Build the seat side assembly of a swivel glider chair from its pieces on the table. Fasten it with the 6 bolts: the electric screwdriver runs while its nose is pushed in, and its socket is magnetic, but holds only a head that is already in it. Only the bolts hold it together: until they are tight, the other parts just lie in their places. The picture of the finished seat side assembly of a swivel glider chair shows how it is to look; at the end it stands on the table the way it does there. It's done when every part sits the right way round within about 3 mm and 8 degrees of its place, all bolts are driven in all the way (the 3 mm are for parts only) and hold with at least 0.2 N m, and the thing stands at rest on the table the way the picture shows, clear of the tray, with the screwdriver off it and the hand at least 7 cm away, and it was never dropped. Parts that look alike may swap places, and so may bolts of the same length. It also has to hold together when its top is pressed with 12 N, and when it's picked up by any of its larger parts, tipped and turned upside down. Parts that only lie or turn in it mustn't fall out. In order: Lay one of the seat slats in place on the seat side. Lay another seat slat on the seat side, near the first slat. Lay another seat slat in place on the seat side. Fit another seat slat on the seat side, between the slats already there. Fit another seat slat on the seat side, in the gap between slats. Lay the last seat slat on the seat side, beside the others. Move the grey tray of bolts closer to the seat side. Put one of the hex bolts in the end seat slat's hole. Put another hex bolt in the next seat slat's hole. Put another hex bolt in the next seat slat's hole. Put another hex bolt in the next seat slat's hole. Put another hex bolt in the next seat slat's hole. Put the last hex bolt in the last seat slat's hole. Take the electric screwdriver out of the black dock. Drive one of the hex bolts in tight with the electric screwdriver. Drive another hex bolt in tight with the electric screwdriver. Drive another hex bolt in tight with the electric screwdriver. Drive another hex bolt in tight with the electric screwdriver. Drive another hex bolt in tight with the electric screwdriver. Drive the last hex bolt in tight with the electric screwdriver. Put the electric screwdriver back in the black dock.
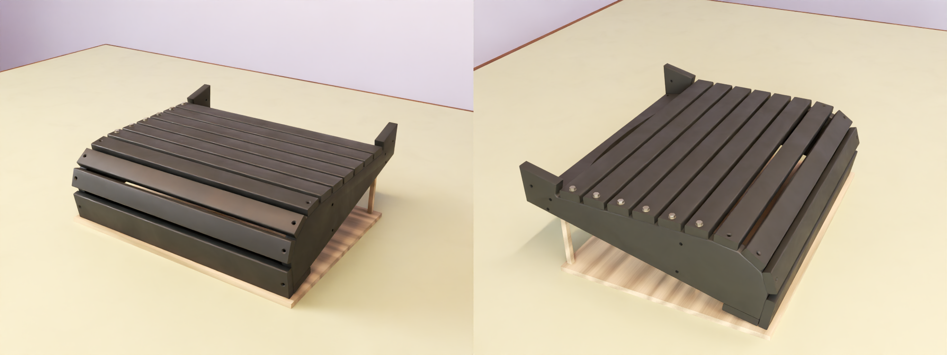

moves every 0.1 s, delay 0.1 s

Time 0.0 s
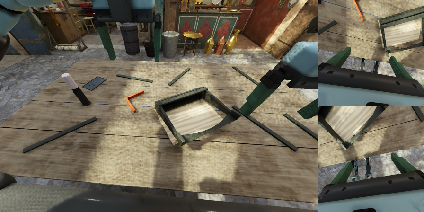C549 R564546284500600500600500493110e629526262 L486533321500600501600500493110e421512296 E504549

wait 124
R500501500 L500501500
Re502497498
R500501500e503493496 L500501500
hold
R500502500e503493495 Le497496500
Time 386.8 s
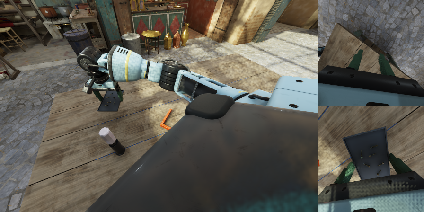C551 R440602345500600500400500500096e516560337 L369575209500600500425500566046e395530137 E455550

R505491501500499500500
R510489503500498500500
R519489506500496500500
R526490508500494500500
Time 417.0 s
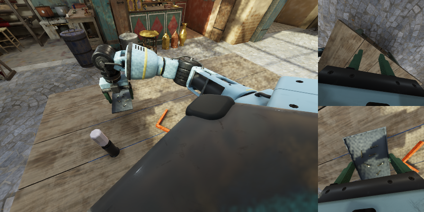C550 R455599342500600501596499526096e531559343 L369573209500600500425500566046e395530136 E455550

B485473490
B484470489
B482468488
B481466487
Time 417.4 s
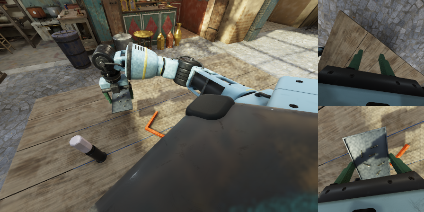C550 R455599342500600501596500526096e531559343 L369573209500600500425500566046e395530136 E455550

B480464487
B480462486
B479462486
B479462485
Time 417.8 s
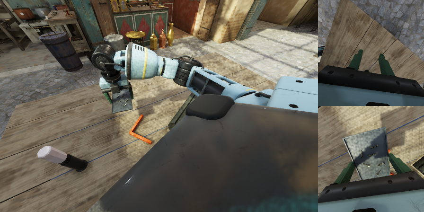C550 R455599342500600501596500526096e531559343 L369573209500600500425500566046e395530136 E455550

B479462486
B480462486
B480463486
B481465487
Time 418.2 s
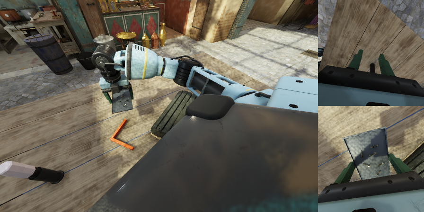C550 R455599342500600501596500526096e530560343 L369573209500600500425500566046e395530136 E455550

B482467488
B483470489
B485472489
B487475490
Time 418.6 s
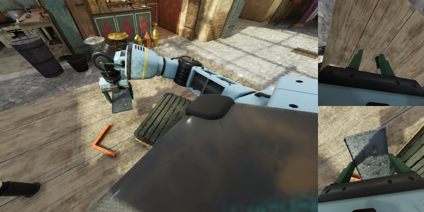C551 R455599342500600501596500526096e530559343 L369573209500600500425500566046e395530136 E455550

B488478492
B490482494
B493486495
B495491496
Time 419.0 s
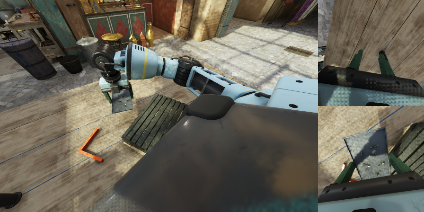C551 R455599342500600501596500526096e530560343 L369573209499600500425500566046e395530136 E455550

B497495498
hold
B500497499
B500494498
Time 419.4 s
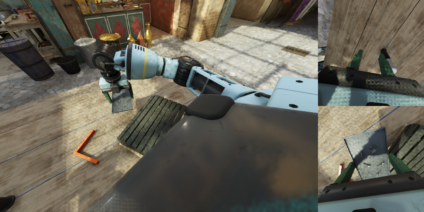C551 R455599342500600501596500526096e530559343 L369573209500600500425500566046e395530136 E455550

R501497501 B501489496
B501485495
B501482494
B501479493
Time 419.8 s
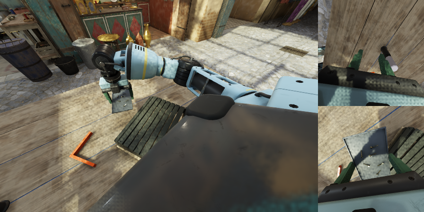C550 R455599342500600501596500526096e532559344 L369573209500600500425500566046e396530138 E455550

B501476492
B501473491
B501470490
B501467490
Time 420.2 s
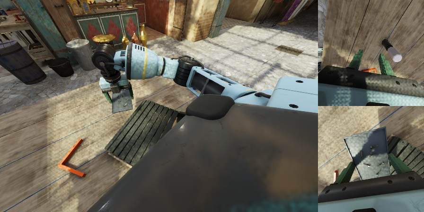C550 R455599342500600501596500526096e531559343 L369573209500600500425500566046e395530136 E455550

B501465489
B502464488
B502463487
B502462487
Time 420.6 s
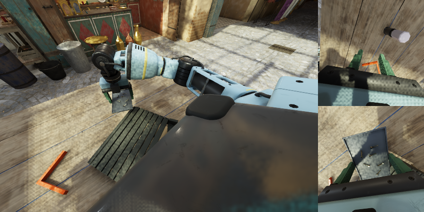C550 R455599342500600501596500526096e530559343 L369573209500600500425500566046e395530136 E455550

B501461487
B501461487
B501461487
B502462488
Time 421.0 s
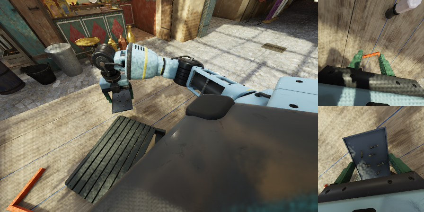C551 R455599342500600501596500526096e530559343 L369573209500600500425500566046e395530136 E455550

B502463488
B502464488
B501465488
B501467489
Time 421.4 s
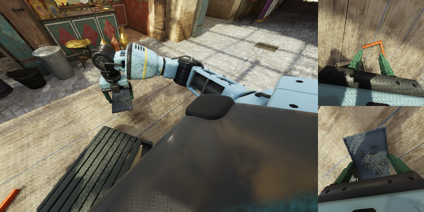C551 R455599342500600501596500526096e531559343 L369573209500600500425500566046e395530136 E455550

B501469490
B501472491
B501476492
B501479493
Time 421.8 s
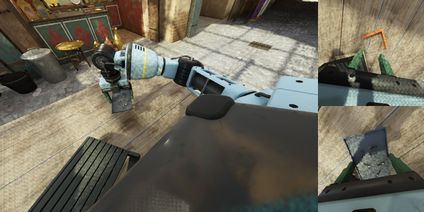C551 R455599342500600501596500526096e530559343 L369573209500600500425500566046e395530136 E455550

B501482494
B501485495
B501488496
B501492497
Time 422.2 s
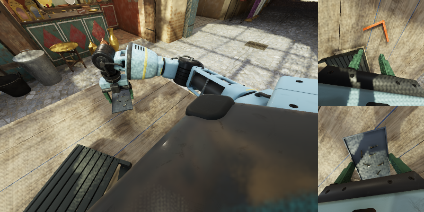C551 R455599342500600501596500526096e530559343 L369573209500600500425500566046e395530136 E455550

hold
hold
hold
hold
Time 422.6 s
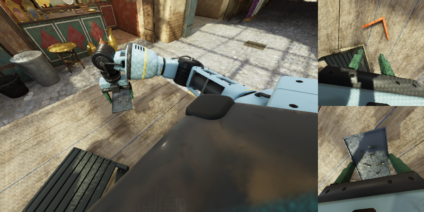C551 R455599342500600501596500526096e530559343 L369573209500600500425500566046e395530136 E455550

hold
hold
hold
hold
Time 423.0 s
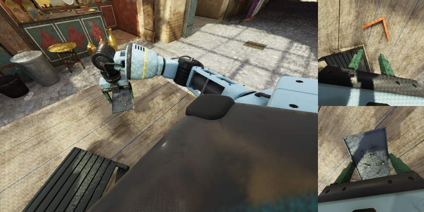C551 R455599342500600501596500526096e530559343 L369573209500600500425500566046e395530136 E455550

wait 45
R500496499
R500494499
R500495499e501493502
R500501498
R501513497e503500501
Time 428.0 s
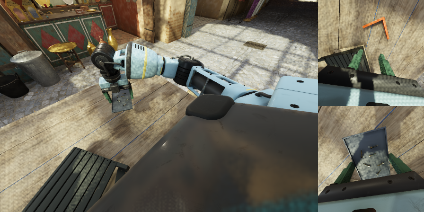C550 R455598342500600501596500526096e531558343 L369573209500600500425500566046e395530136 E455550

R501529495
R500540495
R500545495
R500543496
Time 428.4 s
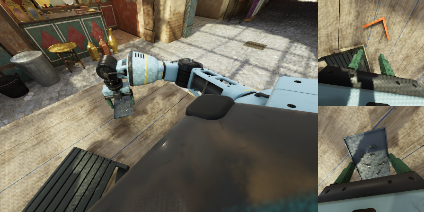C551 R455610340500600501596500526096e532562343 L369573209500600500425500566046e395530136 E455550

R501537497
R501528497
R500517498
R499507499
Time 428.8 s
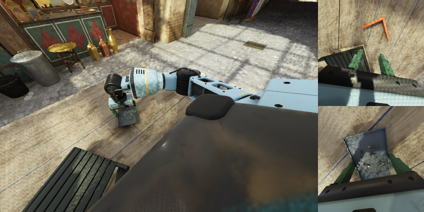C551 R455628339500600501596499526096e532570341 L369573209500600500425500566046e395530136 E455550

R500501499
hold
hold
hold
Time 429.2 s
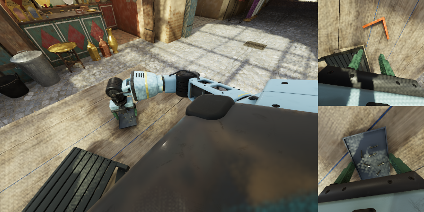C551 R455631339500600501596500526096e532571340 L369573209500600500425500566046e395530136 E455550

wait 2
R500498500
R500500500
R501502500
R501502500
R500501500
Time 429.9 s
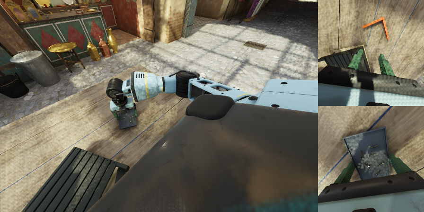C551 R455632339500600501596500526096e532572340 L369573209500600500425500566046e395530136 E455550

R500501500
R500500499
R500500499
R500500500
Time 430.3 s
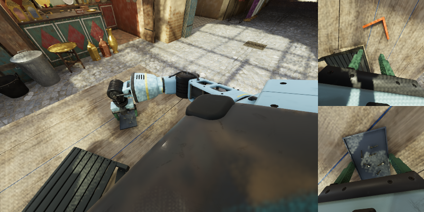C551 R455633339500600501596500526096e532572340 L369573209500600500425500566046e395530136 E455550

R500501500
R500497500500500500500
hold
hold
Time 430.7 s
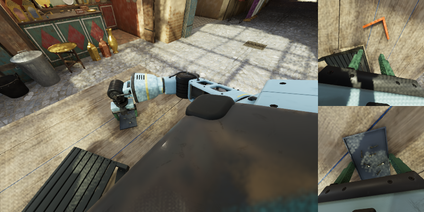C550 R455634339500600500596500527096e532573340 L369573209500600500425500566046e395530136 E455550

hold
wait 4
R500500500500500500514
hold
hold
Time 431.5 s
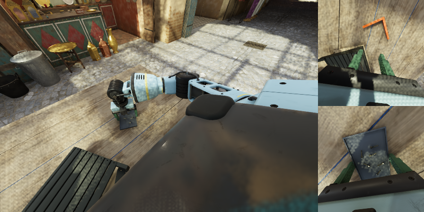C550 R455634339500600500596500527104e532572340 L369573209500600500425500566046e395530136 E455550

hold
hold
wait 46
E502500
E518500
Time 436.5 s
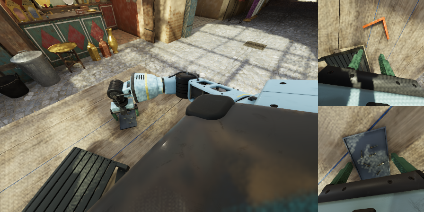C550 R455634339500600500596500527110e532572340 L369573209500600500425500566046e395530136 E455550

E548500
E583500
E611500
E625500
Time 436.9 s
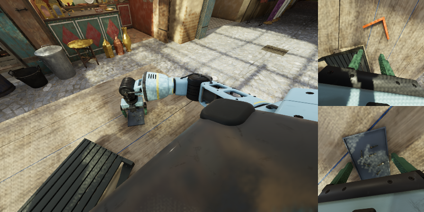C550 R473634345500600500599500511110e549572334 L367573230500600500436500577046e381530155 E464550

E621500
E600500
E566500
hold
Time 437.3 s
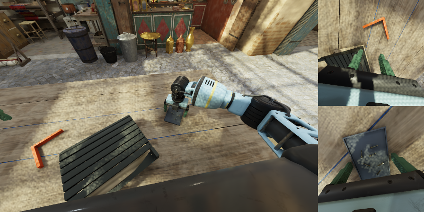C550 R533634345500600500592500461110e593572298 L384573296500600500482500598046e360530223 E493550

hold
hold
hold
hold
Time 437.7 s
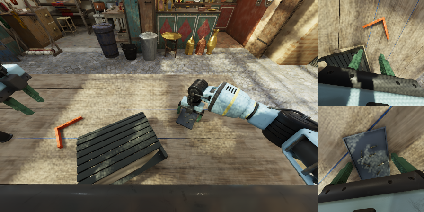C550 R546634341500600500587500450110e601572287 L393573309500600500494500600046e360530240 E500550

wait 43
R500498500
R500494500
R500488500
R500481500500498500500
R499478501500493500500
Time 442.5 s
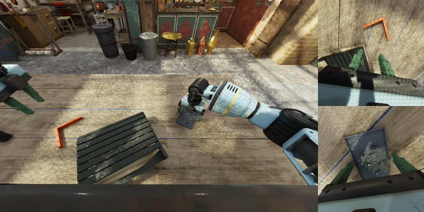C550 R546631341500600500587500450110e601571287 L393573309500600500494500600046e360530240 E500550

R497481502500487500500
R495487502500479500460
R494493502500471500460
R494498502500466499460
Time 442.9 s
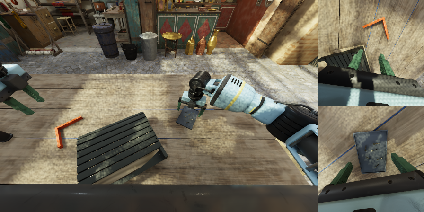C550 R545623341500600501595500468105e601567288 L393573310500600500494500600046e360530240 E500550

R493500503500465500460
R493502503500466500460
R494504503500468500466
R495508503500475500500
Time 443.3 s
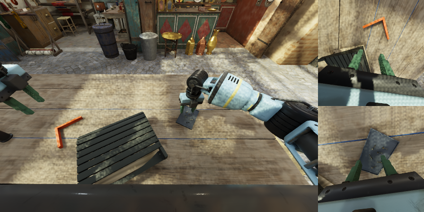C550 R542623342500600500598500518048e599565290 L393573309500600500494500600046e360530240 E500550

R497513502500484500500
R499515500500491500500
R500511500500496500500
R500507500
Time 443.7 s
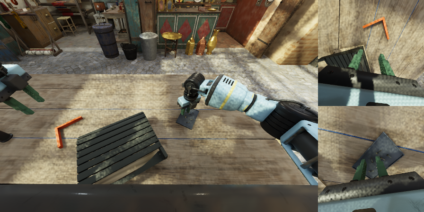C550 R541628343500600500590500544028e597567291 L393573309500600500494500600046e360530240 E500550

hold
hold
hold
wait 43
R501500499500500500487
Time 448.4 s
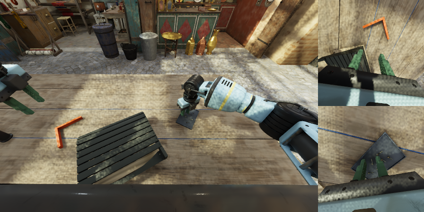C550 R541630343500600500590500544028e597567290 L393573309500600500494500600046e360530240 E500550

R503501495
R505502492500501500500
R506503489500502500500
R505503489
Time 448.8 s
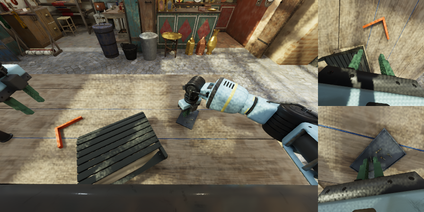C550 R542630341500600500590500544015e599568290 L393573310500600500494500600046e360530240 E500550

R503503492500501500500
R501502496
hold
hold
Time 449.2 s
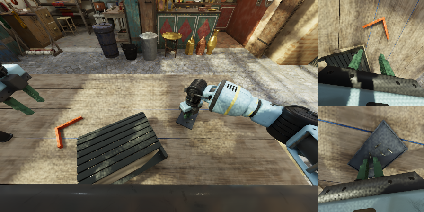C550 R543631338500600500591500542015e602568288 L393573309500600500494500600046e360530240 E500550

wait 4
R501501500
R501502500
R500503500
R500503500
R500504500
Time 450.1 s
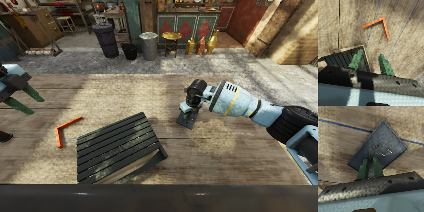C550 R544632338500600500591500542015e602569288 L393573309500600500494500600046e360530240 E500550

R500503500500501500500
R500503500
R500503501
R500503501
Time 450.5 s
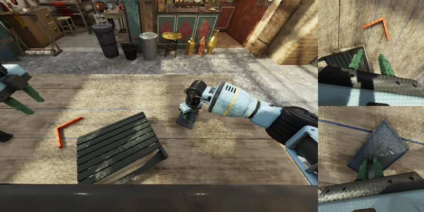C550 R544633338500600500591500542015e601569288 L393573309500600500494500600046e360530240 E500550

R500500500
hold
hold
hold
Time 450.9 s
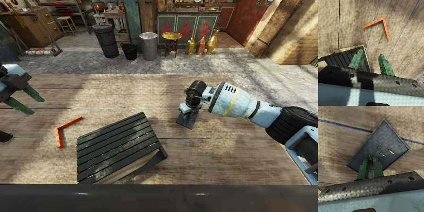C550 R544633338500600500591500542015e601569287 L393573309500600500494500600046e360530240 E500550

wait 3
R500500500500500500485
R500500501
hold
hold
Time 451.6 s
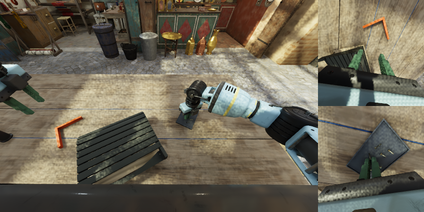C550 R544633338500600500591500542006e601569288 L393573310500600500494500600046e360530240 E500550

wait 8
R500497500
R500492499
R500484499
R498477499499501501500
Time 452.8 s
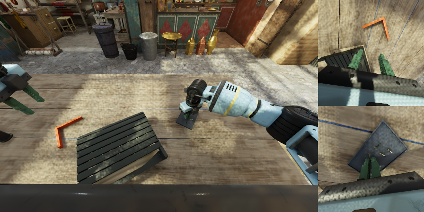C550 R544631338500600500591500542006e602569288 L393573309500600500494500600046e360530240 E500550

R493473497497506503500
R487472494495512507500
R477475489491519511500
R469477485487526515500
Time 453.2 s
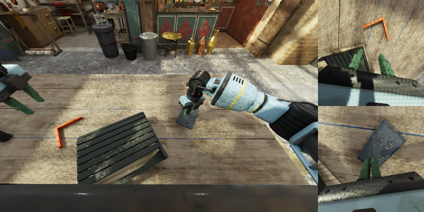C550 R539619336492600496595509530006e602565289 L393573310500600500494500600046e360530240 E500550

R464479482483530516500
R461480482480532517500
R460480482477532516500
R461479482474531514500
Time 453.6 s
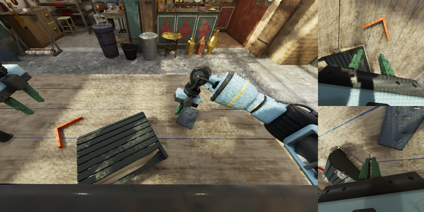C550 R524610328464591480593532480006e601568288 L393573310500600500494500600046e360530240 E500550

R462478482472529513500
R462478482470527512500
R462478482468524511500
R463479483467522510500
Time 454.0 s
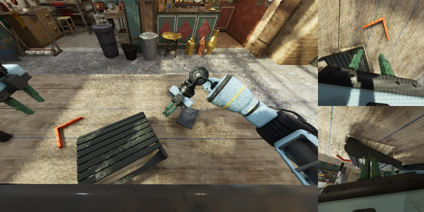C550 R507601320438570466568528432006e598574287 L393573310500600500494500600046e360530240 E500550

R467485485471517507500
R471493487477512505500
R476502489486507503500
R482508491493503502500
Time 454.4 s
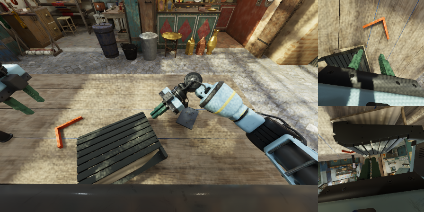C550 R493596314423549459549502413006e592581286 L393573309500600500494500600046e360530240 E500550

R489509493
R494507496
R497503498
hold
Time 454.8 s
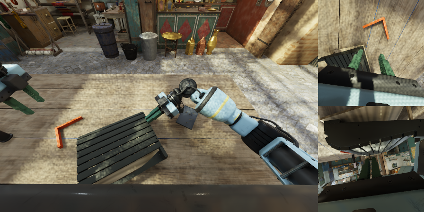C550 R489599312422546458547500412006e590584285 L393573309500600500494500600046e360530240 E500550

hold
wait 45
R499501502
R497501505
R493502509
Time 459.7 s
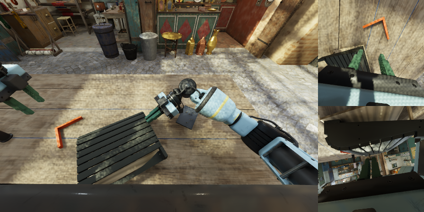C550 R489599312422547458547500412006e589584285 L393573310500600500494500600046e360530240 E500550

R491503514500501500500
R491504514
R493505512
R495506507
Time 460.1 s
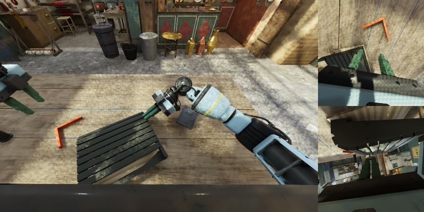C550 R486600317422546458547500412006e584584287 L393573309500600500494500600046e360530240 E500550

R498505503
R499503500
hold
hold
